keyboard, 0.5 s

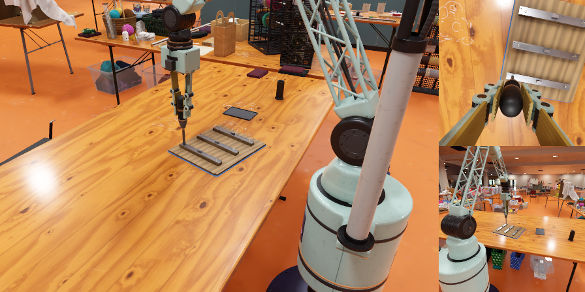R -136 552 1225, -1 100 0, 78 1 -62, 35. Base. Camera 728, 0 50 87, 100 -1 0

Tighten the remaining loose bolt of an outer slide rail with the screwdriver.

> d18 r31 s16 x35
